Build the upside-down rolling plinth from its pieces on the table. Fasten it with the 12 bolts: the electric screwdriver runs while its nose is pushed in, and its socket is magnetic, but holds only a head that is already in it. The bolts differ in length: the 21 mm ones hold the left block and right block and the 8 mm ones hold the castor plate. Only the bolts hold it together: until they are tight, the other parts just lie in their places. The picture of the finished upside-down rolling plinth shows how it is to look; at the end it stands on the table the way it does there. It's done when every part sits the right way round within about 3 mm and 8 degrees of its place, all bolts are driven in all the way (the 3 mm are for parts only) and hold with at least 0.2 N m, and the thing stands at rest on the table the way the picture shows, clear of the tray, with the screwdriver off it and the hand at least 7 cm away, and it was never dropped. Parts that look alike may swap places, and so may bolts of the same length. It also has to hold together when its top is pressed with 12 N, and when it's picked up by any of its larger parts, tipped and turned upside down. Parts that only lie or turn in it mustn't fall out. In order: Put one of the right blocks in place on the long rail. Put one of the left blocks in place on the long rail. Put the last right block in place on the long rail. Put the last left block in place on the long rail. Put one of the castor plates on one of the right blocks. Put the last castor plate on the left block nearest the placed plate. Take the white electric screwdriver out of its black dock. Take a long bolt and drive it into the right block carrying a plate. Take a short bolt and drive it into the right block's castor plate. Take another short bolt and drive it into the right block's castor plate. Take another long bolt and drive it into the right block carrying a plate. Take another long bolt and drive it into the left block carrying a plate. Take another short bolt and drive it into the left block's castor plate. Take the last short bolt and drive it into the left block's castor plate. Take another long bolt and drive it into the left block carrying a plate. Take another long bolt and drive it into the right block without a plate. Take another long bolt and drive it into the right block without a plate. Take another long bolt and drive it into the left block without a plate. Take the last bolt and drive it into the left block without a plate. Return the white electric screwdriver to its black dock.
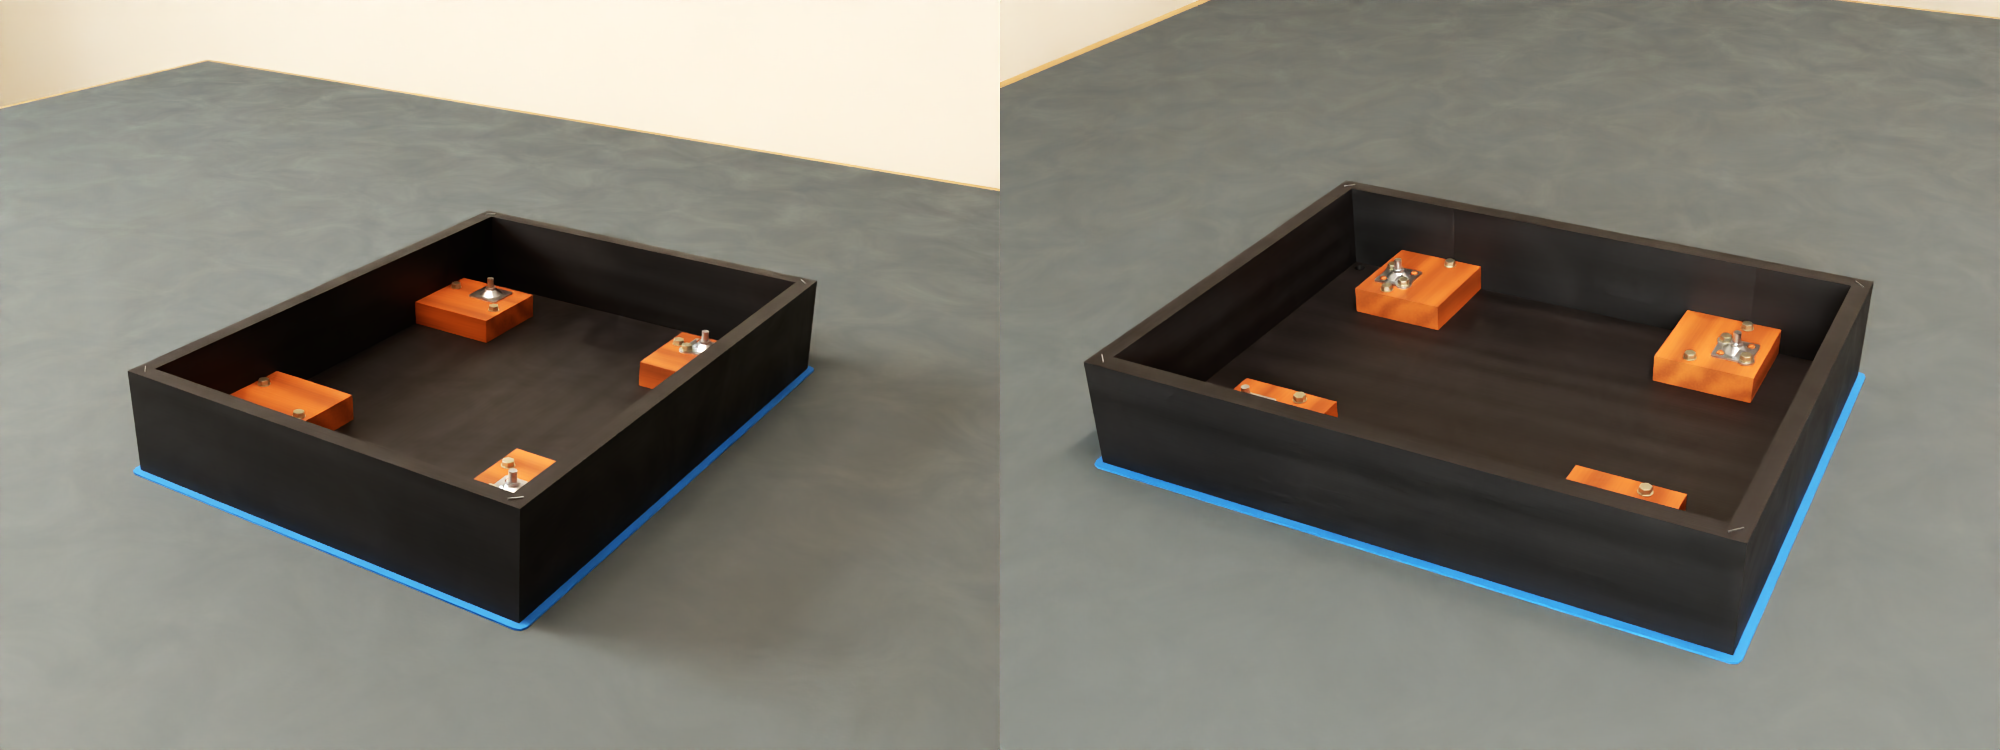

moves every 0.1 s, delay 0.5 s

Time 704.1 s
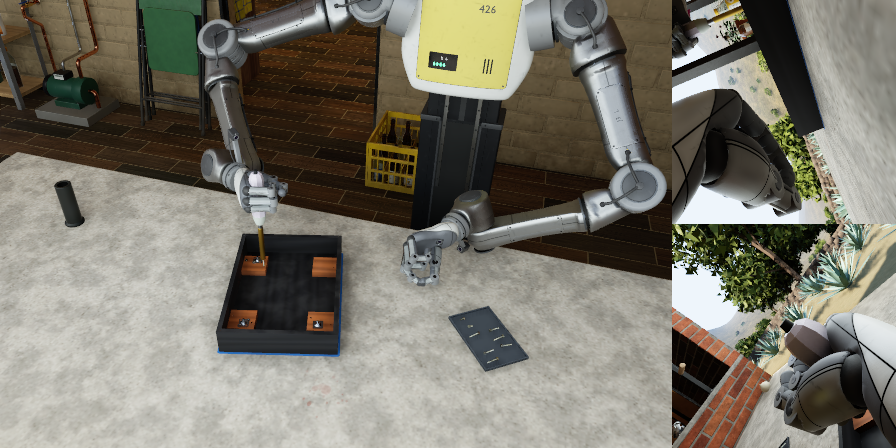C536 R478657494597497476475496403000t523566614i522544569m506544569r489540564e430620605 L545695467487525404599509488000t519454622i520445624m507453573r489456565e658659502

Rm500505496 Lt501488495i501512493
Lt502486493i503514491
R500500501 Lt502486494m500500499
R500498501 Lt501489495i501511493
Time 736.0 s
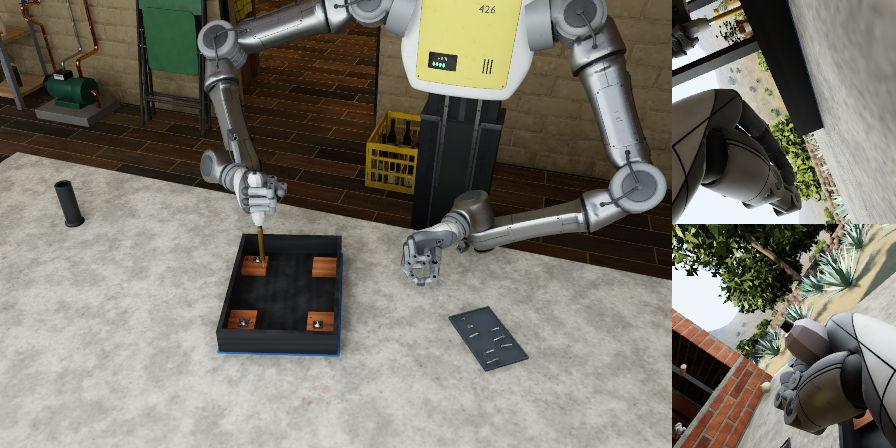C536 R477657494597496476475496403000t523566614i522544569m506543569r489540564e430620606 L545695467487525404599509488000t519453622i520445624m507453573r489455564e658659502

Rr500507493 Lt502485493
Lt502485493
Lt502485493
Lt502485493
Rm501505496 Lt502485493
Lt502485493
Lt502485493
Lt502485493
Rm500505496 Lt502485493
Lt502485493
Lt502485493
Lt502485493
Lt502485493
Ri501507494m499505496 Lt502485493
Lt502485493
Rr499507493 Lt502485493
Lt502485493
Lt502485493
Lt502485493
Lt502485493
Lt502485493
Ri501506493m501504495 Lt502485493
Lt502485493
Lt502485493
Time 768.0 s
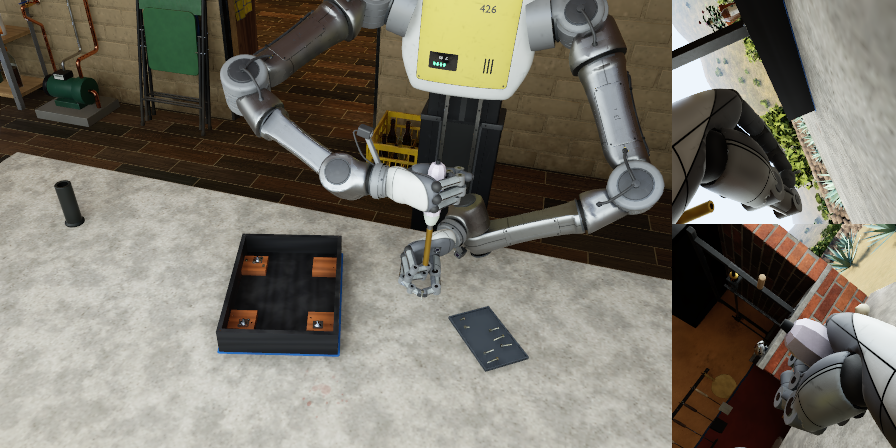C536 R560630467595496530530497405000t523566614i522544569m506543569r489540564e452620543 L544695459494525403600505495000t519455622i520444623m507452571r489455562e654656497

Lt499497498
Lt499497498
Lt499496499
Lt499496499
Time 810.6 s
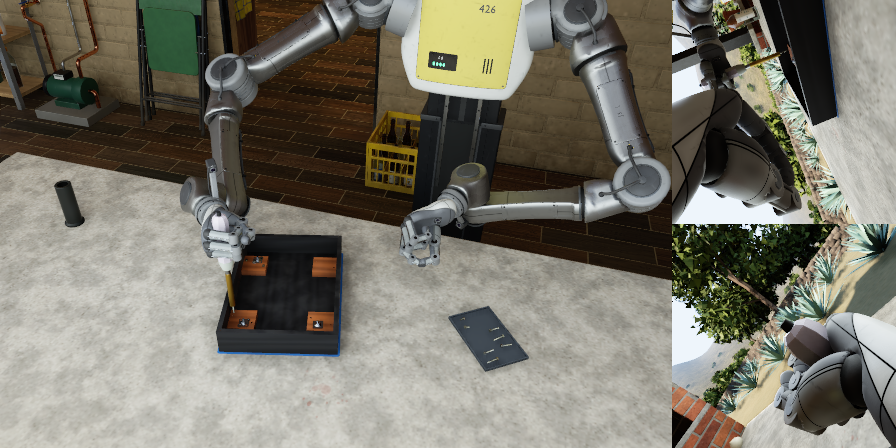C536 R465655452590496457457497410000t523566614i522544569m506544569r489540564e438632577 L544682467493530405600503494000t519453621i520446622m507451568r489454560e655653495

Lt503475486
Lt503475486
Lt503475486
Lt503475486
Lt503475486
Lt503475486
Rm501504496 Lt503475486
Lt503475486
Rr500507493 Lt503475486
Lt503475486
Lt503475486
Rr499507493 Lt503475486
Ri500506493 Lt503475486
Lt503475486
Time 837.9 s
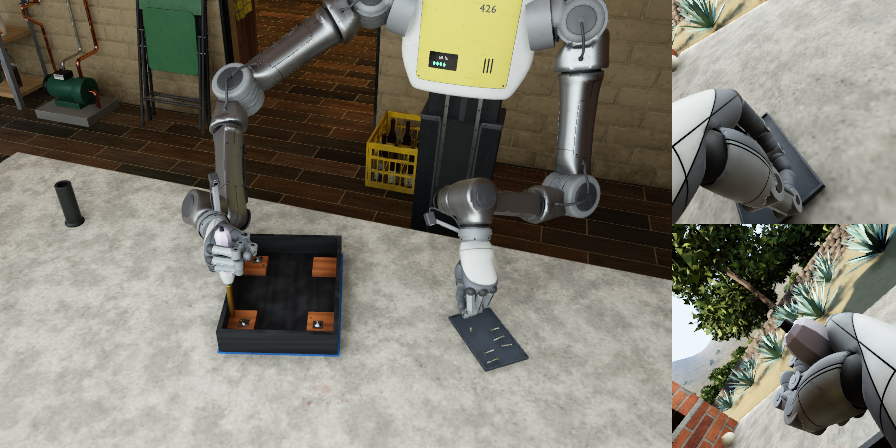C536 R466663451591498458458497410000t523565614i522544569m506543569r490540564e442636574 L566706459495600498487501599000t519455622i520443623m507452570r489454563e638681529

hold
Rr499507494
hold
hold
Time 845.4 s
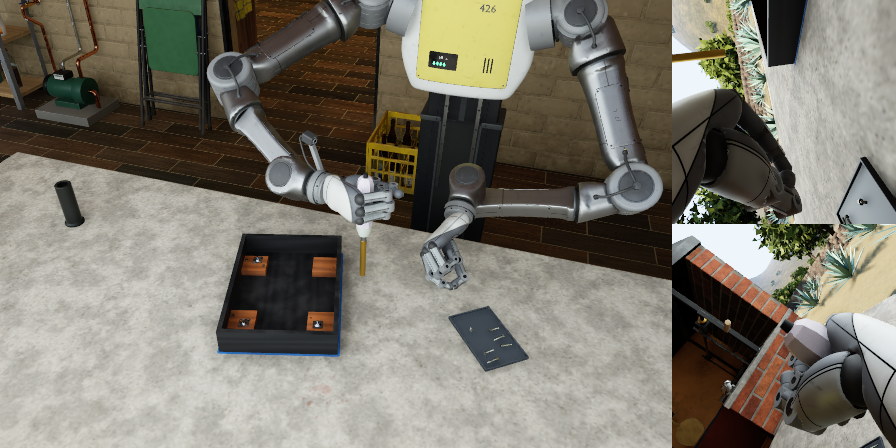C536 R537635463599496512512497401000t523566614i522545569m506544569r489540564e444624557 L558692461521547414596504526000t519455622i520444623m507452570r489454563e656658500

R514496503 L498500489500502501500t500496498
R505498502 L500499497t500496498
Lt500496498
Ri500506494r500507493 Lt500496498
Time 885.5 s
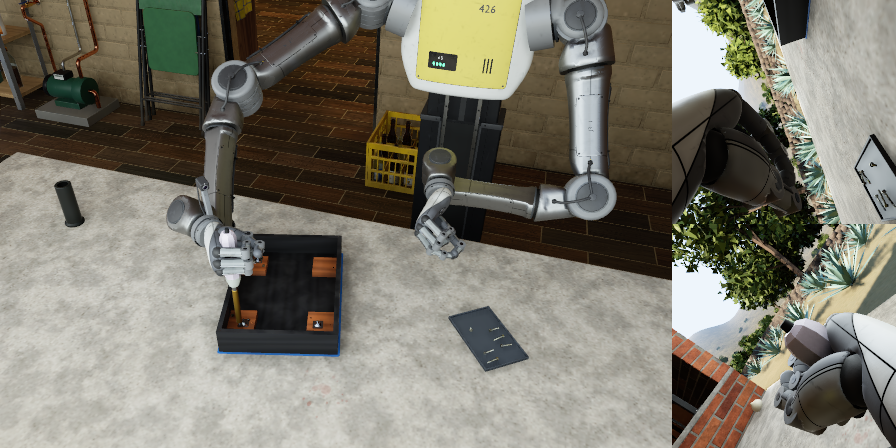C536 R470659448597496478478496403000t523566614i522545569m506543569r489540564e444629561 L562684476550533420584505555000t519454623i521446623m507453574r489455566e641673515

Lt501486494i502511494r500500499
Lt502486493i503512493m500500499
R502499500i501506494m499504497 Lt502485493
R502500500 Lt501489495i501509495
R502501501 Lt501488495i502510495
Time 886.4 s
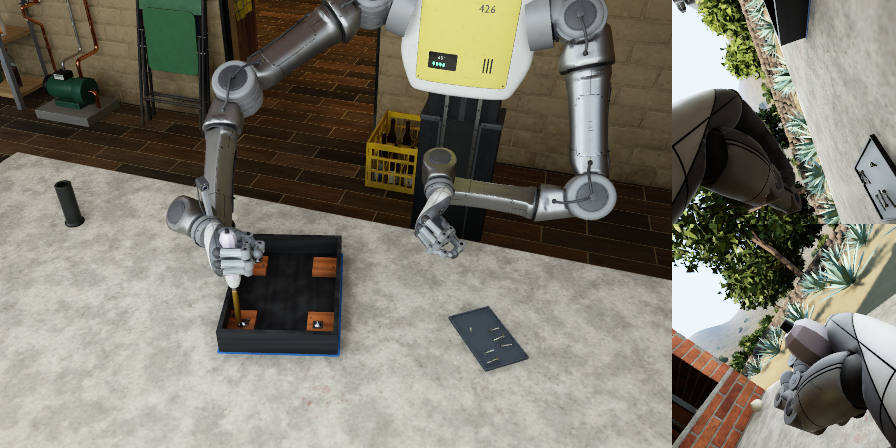C536 R470659448597496478478496403000t523566614i522545569m506544569r489540564e445629561 L562684476550533420584505555000t519454622i520446623m507453574r489455565e641673515

Lt501489495i500509495
R501500501 Lt501491496i500508496
Lt501488495i500510495
Lt501488495
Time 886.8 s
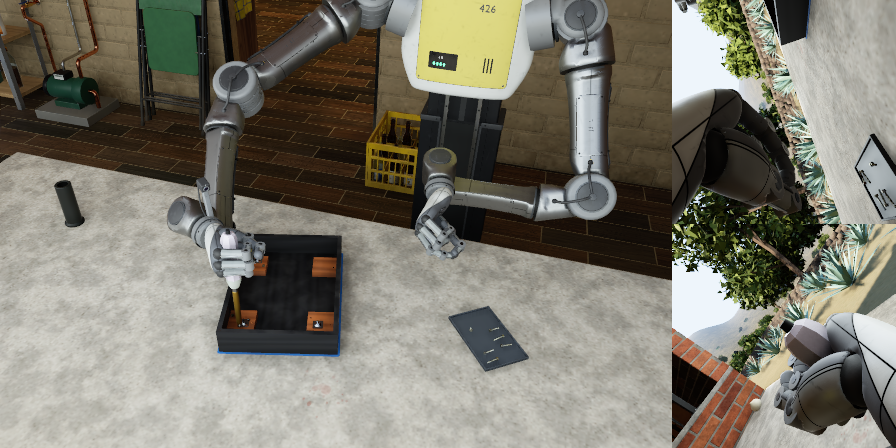C536 R471660448598497478478496403000t523566614i522545569m505544569r489540564e445630560 L562684476550533420584505555000t519454623i521446623m507453574r489455565e641673515

Lt501492496i501507496
Lt500497499i499502499m500500501r500500501
Rr499507494 Lt501496498i500503498m500500503r500501502
Lt501488495i502509495m500500502
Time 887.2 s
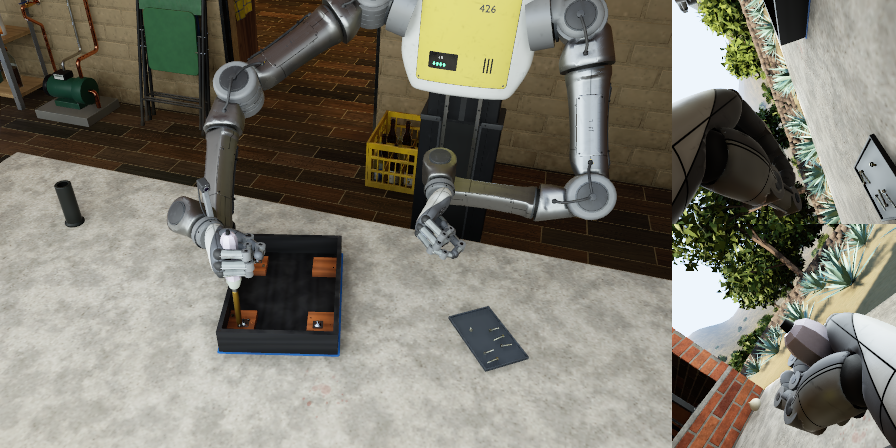C536 R471660448598497478478496403000t523566614i522545569m506543569r489540564e445630560 L562684476550533420584505555000t519454623i520446623m507453574r489455565e641673515

Lt502486494i503512493m500499500r500499500
Lt502484492i503514491m500499498r500499498
Rm499504496 Lt501491496i501508496
Lt501491496r500500499
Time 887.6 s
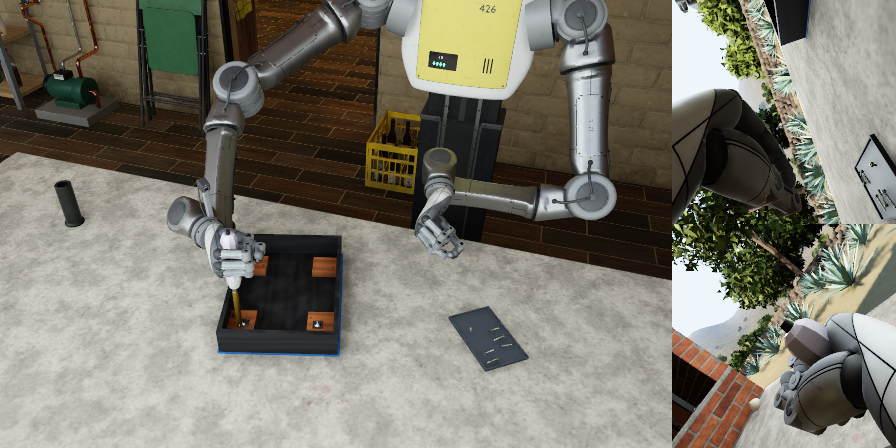C536 R471660448598497478478496403000t523566614i522545569m506543569r489540564e445630560 L562684476550533420584505555000t519455623i520445624m507453575r489456566e641673515

Lt501488494i502511494
Rr500507493 Lt501488494i502510494
Lt501489495i502509495
Rm500504497 Lt501489495
Lt501488495i499510495
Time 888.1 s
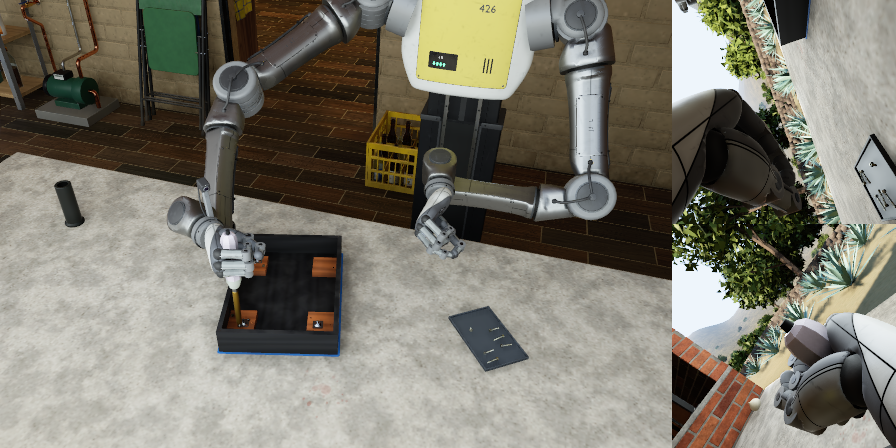C536 R471660448598497478478496403000t523566614i522545569m506543569r489540564e445630560 L562684476550533420584505555000t519454623i520446623m507452574r489455565e641673515

Lt501488495
Lt501490496i500508496
Rr499507493 Lt501495498i501503498m500500501r500500501
Lt500496498i500502498m500501502r500501502
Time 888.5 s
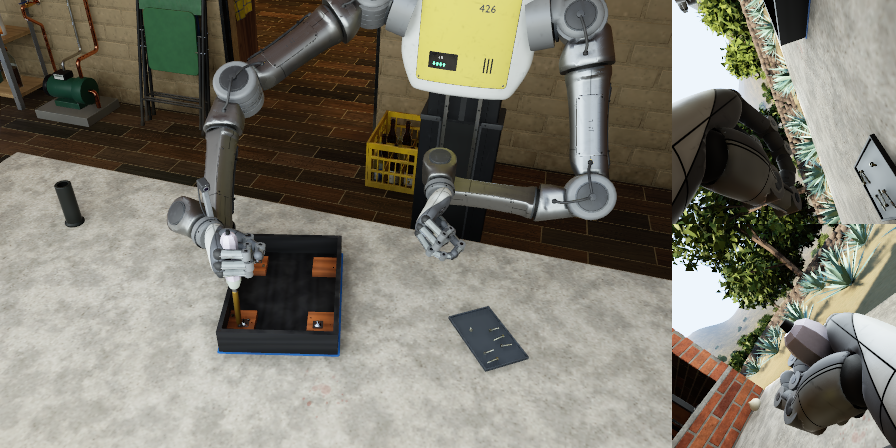C536 R470661448598497478478497403000t523566614i522545569m505544569r490540564e445630560 L562684476550533420584505555000t519454622i523446623m507452574r489455565e641673515

Rm501504496 Lt500495498i499504498m499501503r500501503
Lt502483492i502515491m500500501r500500501
Lt502480489i504519488m500499498r500499498
Lt502486493i503513493m500500497
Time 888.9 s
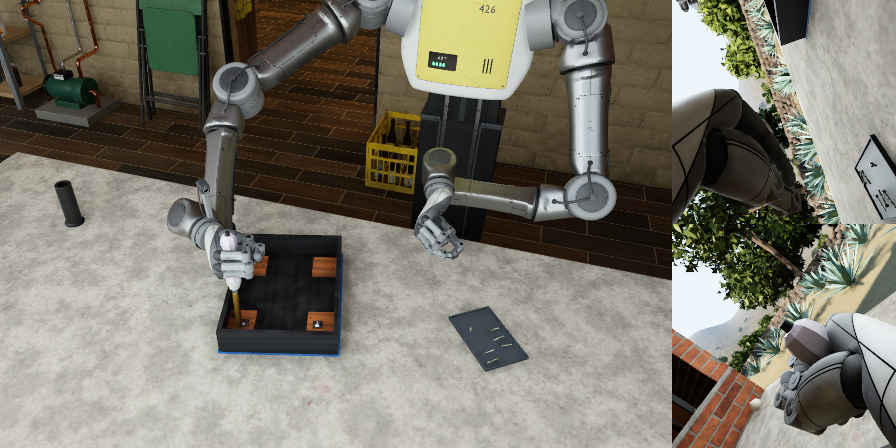C536 R470660448597496478478496403000t523566614i522545569m505544569r490540564e445630560 L562684476550533420584505555000t519454623i521446624m507452574r489455565e641673515

Lt501492496i501507496m500500498
Lt501490496i502508496
Lt501488495i502510495
Lt502487494i502511494
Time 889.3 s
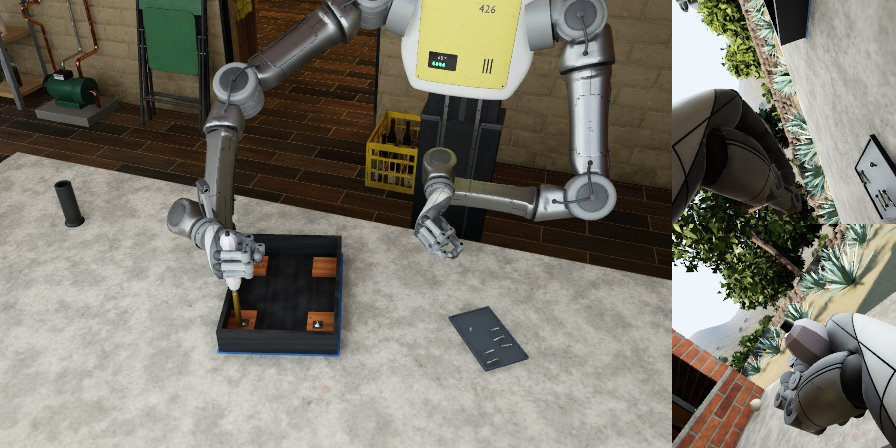C536 R470661448597496478478496403000t523566614i522545569m506544569r489540564e445630560 L562684476550533420584505555000t519454623i520446623m507453575r489455567e641673515

Rm500503496 Lt501492496i500506496
Lt501495498i500504498m500500501r500501501
Lt501491496i502508496m500500502
Rm499504496 Lt502482491i503516490m499500500r500501500
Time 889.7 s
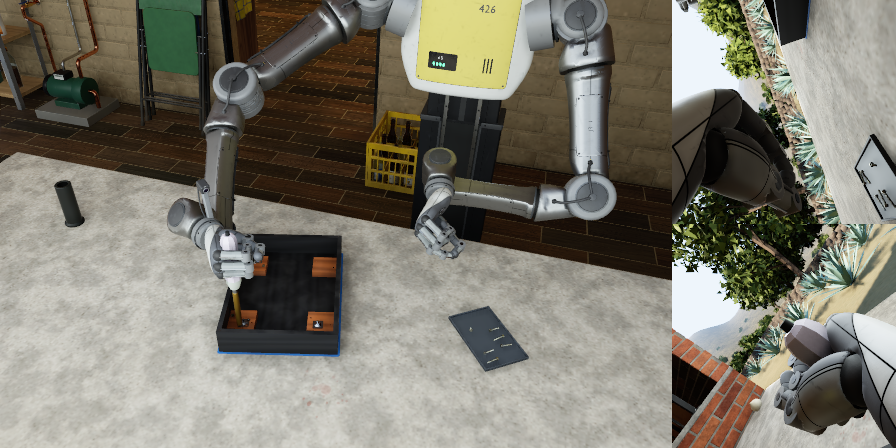C536 R470661448597496478478496403000t523566614i522545569m506544569r489540564e445630560 L562684476550533420584505555000t519454623i521446623m507453573r489455565e641673515

Lt501487494i501511493m500500499r500499499
Lt501492497i500506497m500500499
Lt501491496i500507496r500499500
Lt501490495i499508495r500500501
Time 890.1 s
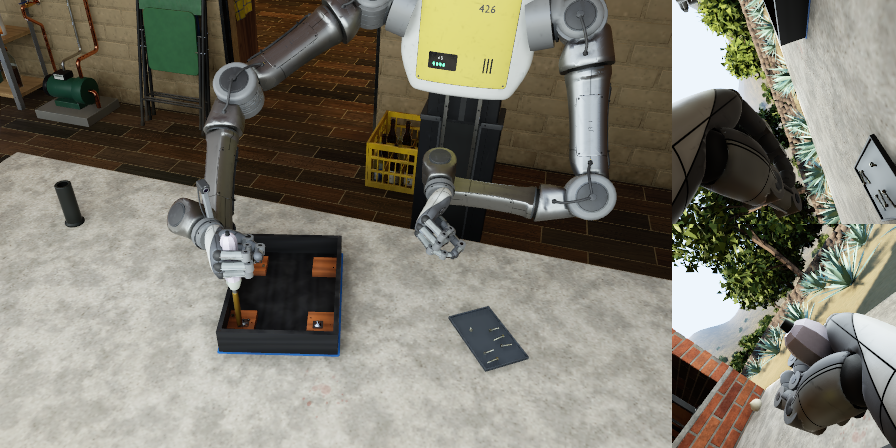C536 R470661448597496478478496403000t523566614i522545569m506543569r489540564e445630560 L562684476550533420584505555000t519454623i521445623m507453574r489456566e641673515

Lt501490495
Lt501487494i502511494
Rm501504497 Lt502479489i504518488m500500499r500500499
Lt503480490m500500498r500500498
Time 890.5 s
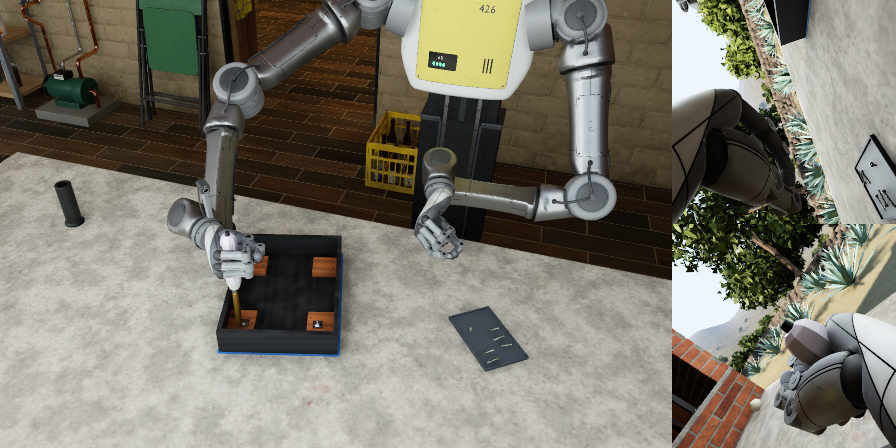C536 R470661448597496478478496403000t523566614i522545569m505543569r489540564e445630560 L562684476550533420584505555000t519454623i520445623m507453574r489455565e641673515

Lt501488494i500510494
Ri501506493 Lt501488495m500499500
Lt501486494i500511493m500500501
Lt501487494i496509495
Lt501491496i496506497r500500501
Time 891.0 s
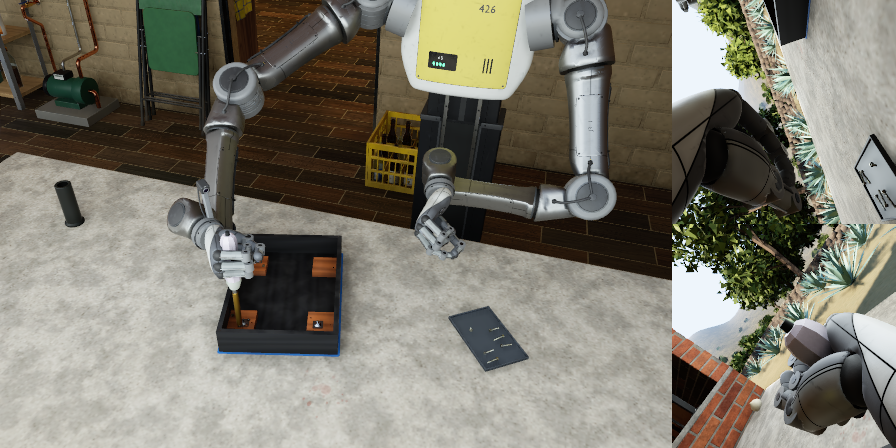C536 R470661448597496478478496403000t523566614i522545569m506544569r489540564e445630560 L562684476550533420584505555000t519454622i521446623m507453573r489455565e641673515

Lt501490496i499508496m500500501
Lt501491496i499507496
Lt501493497i499506497m500500501r500500501
Rm499503496 Lt501494497i499505497m500500501r500501502
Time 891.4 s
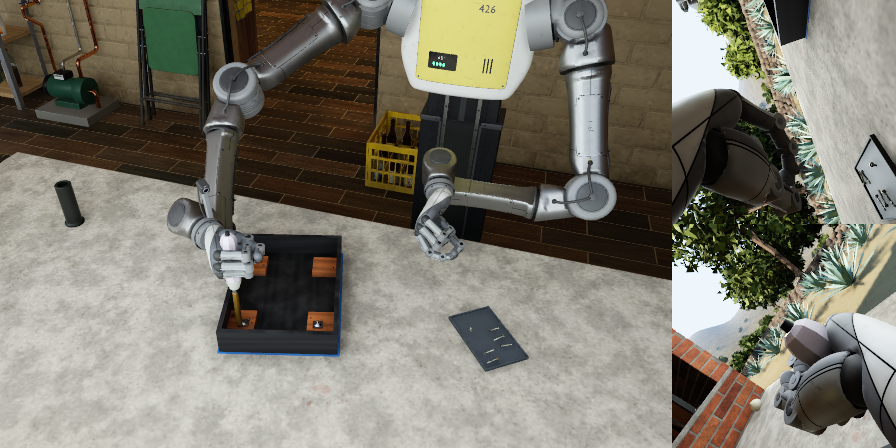C536 R470661448597496478478496403000t523566614i522544569m506544569r489540564e445630560 L562684476550533420584505555000t519454622i524447623m507452573r489455564e641673515

Lt501490495i501508495
Lt502488494i502510494r500500501
Lt502483492i503514491r500499499
Lt502481491i503516490m500500499r500499498
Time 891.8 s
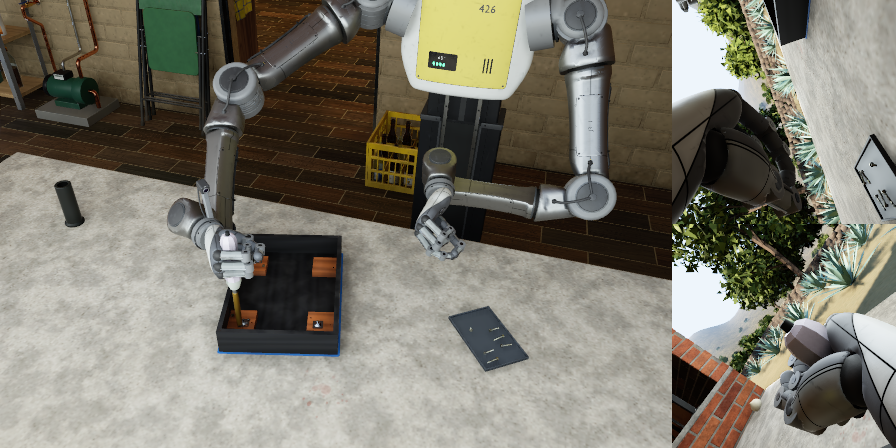C536 R470661448597496478478496403000t523566614i522544569m506544569r489540564e445630560 L562684476550533420584505555000t519454623i521446623m507453574r489455565e641673515

Lt502482492i502515491m500500498r500499497
Lt502484493i503514492r500500498
Lt501486493i502512493
Rm501504496 Lt501489495i501508495r500500501
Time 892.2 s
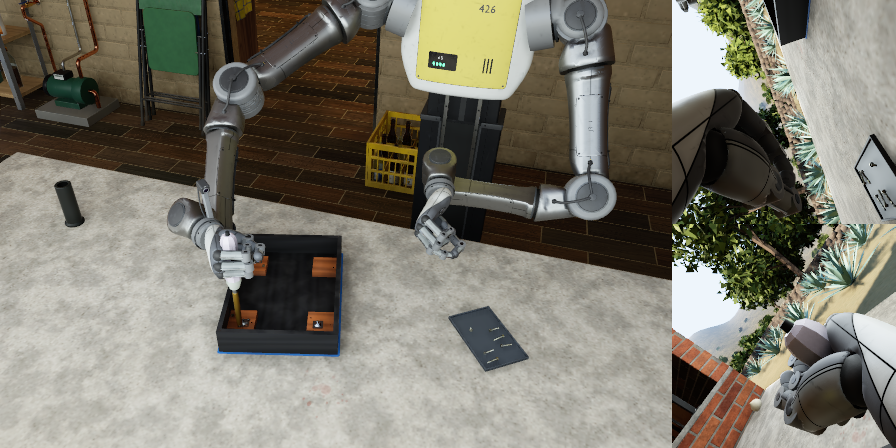C536 R470661448597496478478496403000t523566614i522544569m505543569r489540564e445630560 L562684476550533420584505555000t519454622i521446623m507453574r489456566e641673515

Lt501489495i502509495m500500501r500500501
Lt502486493i503512493
Ri500507494 Lt502484492i503514491m499500500
Rm500504497 Lt502485493i502513492m500500499
Lt502484493
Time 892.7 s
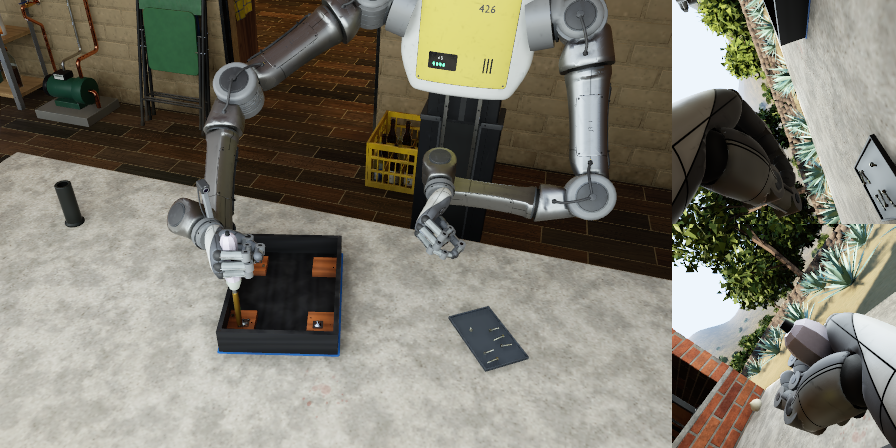C536 R470661448597496478478496403000t523566614i522544569m506543569r489540564e445630560 L562684476550533420584505555000t519454623i520446623m507453572r489455564e641673515

Lt502484493i503514492r500500499
Lt502485493i503513492
Lt501487494i502511494
Lt501488494i502510494r500500501
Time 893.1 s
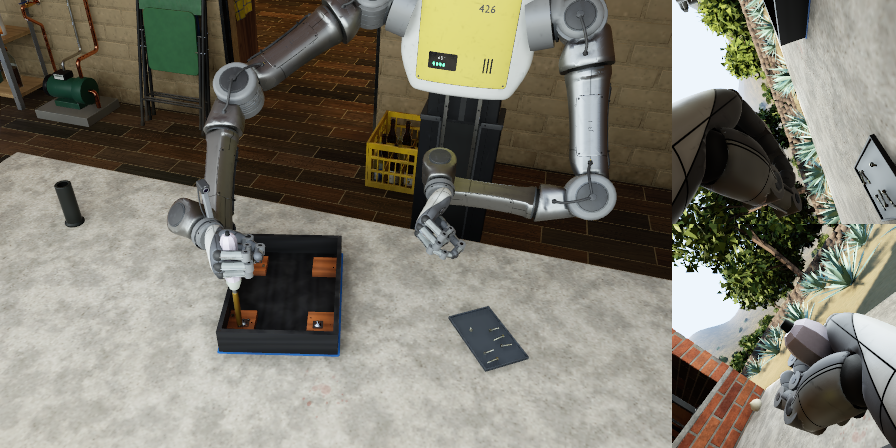C536 R470661448597496478478496403000t523566614i522545569m506544569r489540564e445630560 L562684476550533420584505555000t519454622i520446623m507453573r489455565e641673515

Lt501487494i502511494m500500501
L502500499502501502500t501489495i500509495m500499500r500500501
L505501494508504505500t502486494i501512493
L507503489515507508500t501487494i502511494m499500500
Ri501506493r500507494 L509505484520509511500t501493497i501505497m500500502r500501502
L510506480523511512500t500499499i500499500r500501505
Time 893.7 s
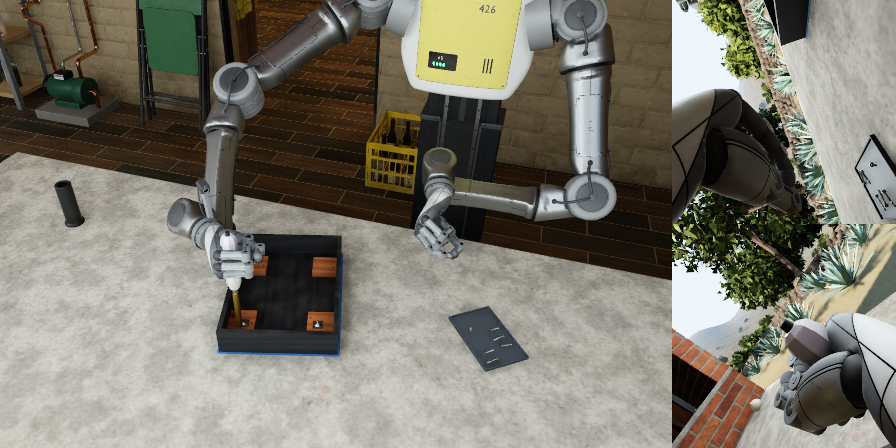C536 R470661448597496478478496403000t523566614i522545569m506544569r489540564e445630560 L562684476550533420584505555000t519454623i522446623m507453572r489455564e641673515

Rm499503496 L510506479525512512500t499505500i499493501m500502505r500501506
L509507478526511511500t500502500i500497501m500501505
L509507477527511511500t499504500i499495500m499500505
L510507477527512510500t500502500i500499500m500500502
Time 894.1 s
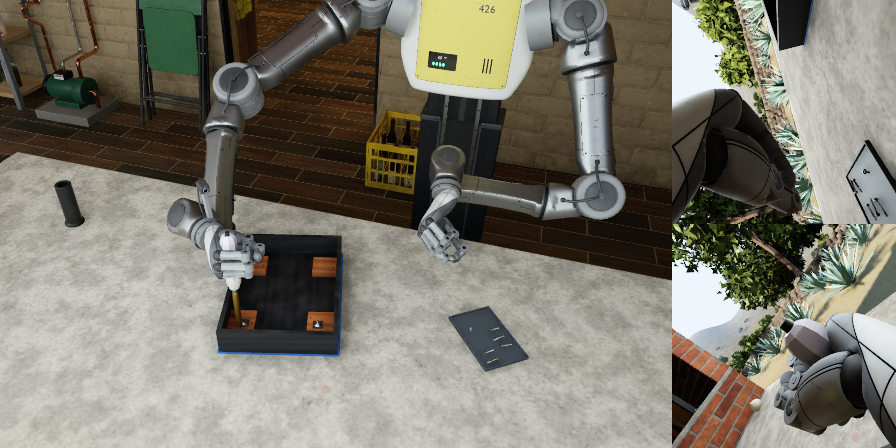C536 R470661448597496478478496403000t523566614i522545569m506544569r489540564e445630560 L563686472542549423587504550000t519454623i520446623m507452572r489455565e651671513

L510506476527512508500t499503500i499497500m500499502
Rm500504496r499507493 L509507476527511507500m500500501
L508508475528511506500t500502500
L507511477527510505500t500502500i500498500
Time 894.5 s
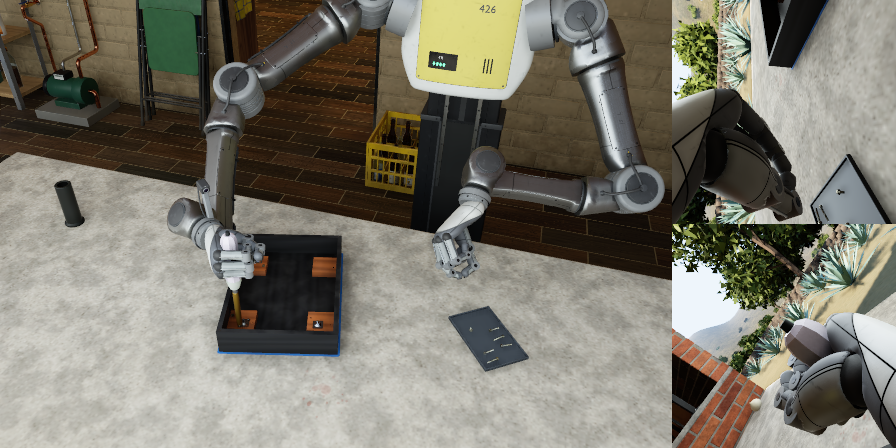C536 R470661448597496478478496403000t523566614i522545569m505543569r490540564e445630560 L566691464521579442593502537000t518458623i520441624m507454578r489456571e666661508

Rm501504496 L506516480523509504500
L504520486516506502500
L502520494508503501500
L501516499
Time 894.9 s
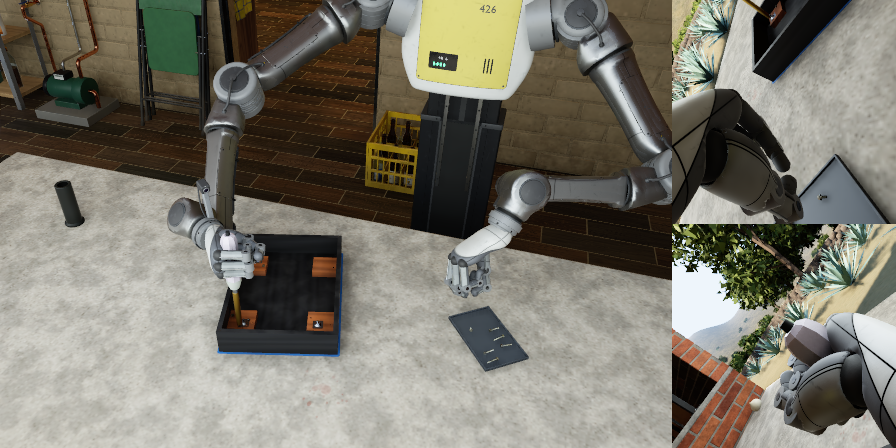C536 R471661448597496478478496403000t523566614i522545569m505543569r489540564e445630560 L569696455505597475598500521000t518461623i519438624m507453580r489456571e674644496

L502508501
Ri501506494
hold
hold
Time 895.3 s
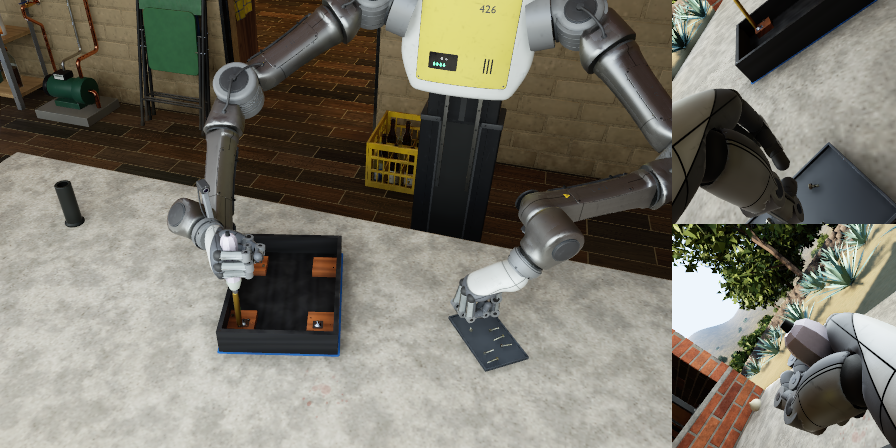C536 R470661448597496478478497403000t523566614i522545569m506544569r489540564e445630560 L570704448500600504600500510001t518462623i519436624m507453580r489456571e670636489

hold
hold
Rm499504496
hold
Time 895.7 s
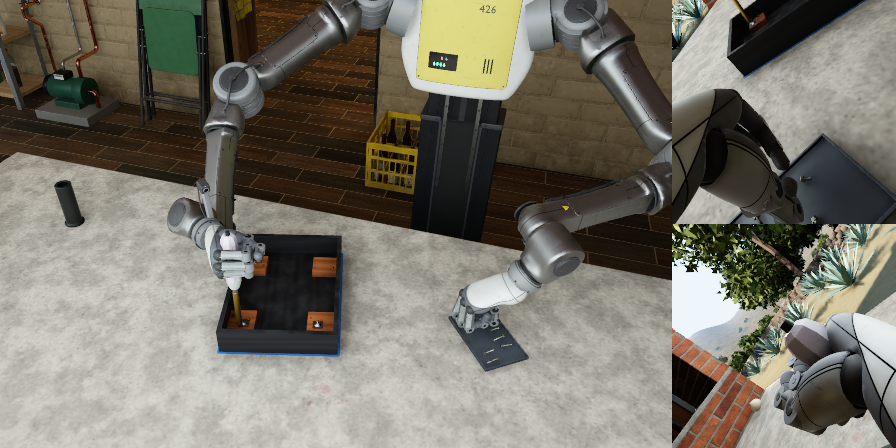C536 R470661448597496478478496403000t523566614i522545569m506544569r489540564e445630560 L570707448500600504600500509001t518462623i519436624m507453580r489456571e670637489

hold
hold
hold
hold
hold
Rm501504497
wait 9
Rm499503496
hold
hold
hold
hold
R501499501
R502501501
R503502501m501504496
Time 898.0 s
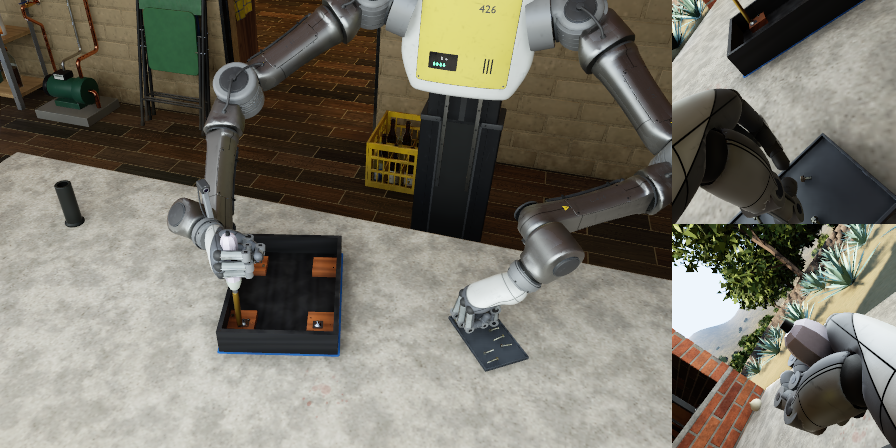C536 R470661448597496478478496403000t523566614i522545569m505543569r489540564e445630560 L570707448500600504600500509001t518462623i519436624m507453580r489456571e669637489

R503502501r499507494
R503502501
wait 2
Ri500506493
hold
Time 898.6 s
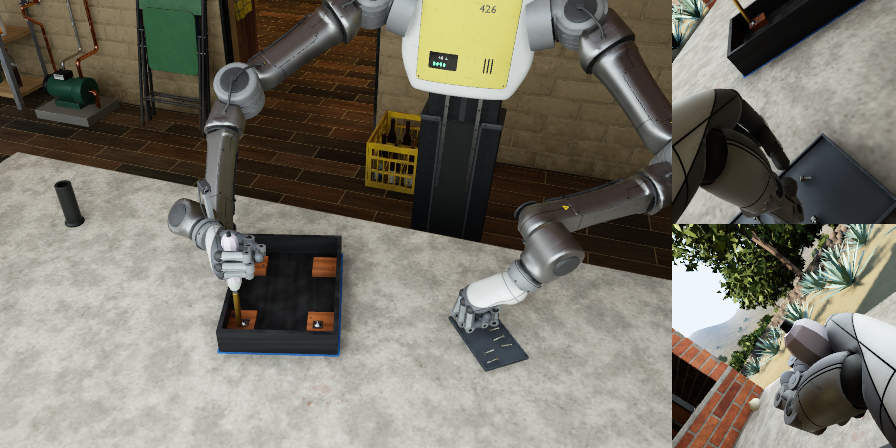C536 R471661448598497478478496403000t523566614i522545569m506543569r489540564e445630560 L570707449500600504600500509001t518462623i519436624m507453580r489456571e669637489

R501501501
R501503501m499504497 L500503503
L500508508
R501503502 L501512509
R501503502 L501513506
L501510503
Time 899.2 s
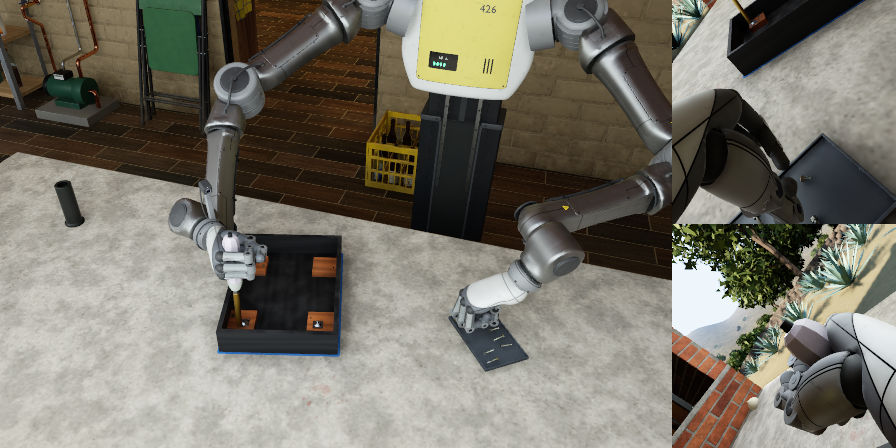C536 R471661448598498478478496403000t523566614i522545569m506543569r489540564e445630560 L570707449500600504600500509001t518462623i519436624m507453580r489456571e669637489

R500503501500500498500
Rm500504496 L501500501
R501503502
Li499500500
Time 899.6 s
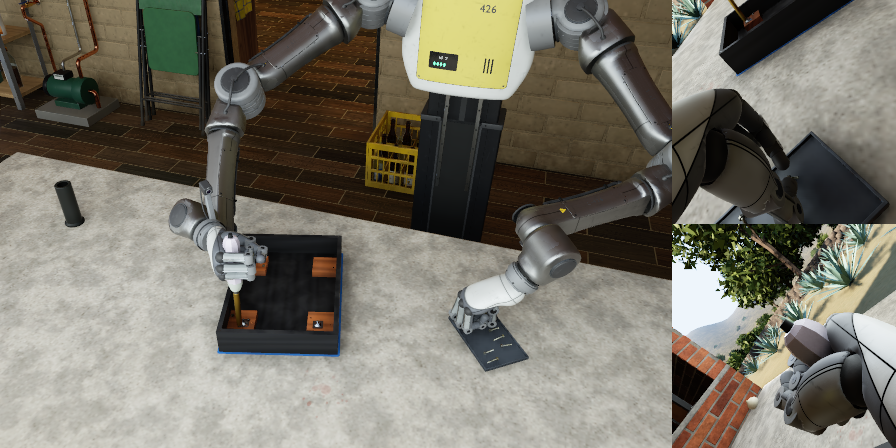C536 R471662448598498478478496403000t523566614i522545569m505544569r489540564e446631560 L570712451500600504600500509001t518462623i519436624m507453580r489456571e669640491

hold
Rm501504496 L500501500
hold
L501501500
